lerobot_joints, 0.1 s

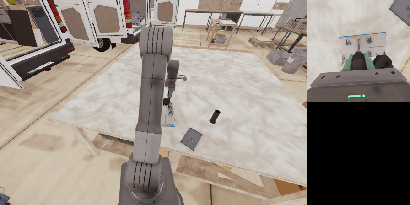R joints 17 43 74 1 63 -97, 575 -221 182, 0 1 -100, -98 18 0, 32. Torso joints 449. Base. Camera -85 -12 736, 72 -10 -68, -13 -99 0
{"j1.pos": 16.7, "j2.pos": 43.4, "j3.pos": 73.7, "j4.pos": 0.6, "j5.pos": 63.0, "j6.pos": -96.6, "grip.pos": 29, "t1.pos": 448.5, "forward.pos": 0.0, "left.pos": 0.0, "turn_left.pos": 0.0}

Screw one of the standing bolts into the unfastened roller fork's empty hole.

{"j1.pos": 16.7, "j2.pos": 43.5, "j3.pos": 74.1, "j4.pos": 0.6, "j5.pos": 62.6, "j6.pos": -96.6, "grip.pos": 0, "t1.pos": 448.7, "forward.pos": 0.1, "left.pos": 0.2, "turn_left.pos": 0.0}
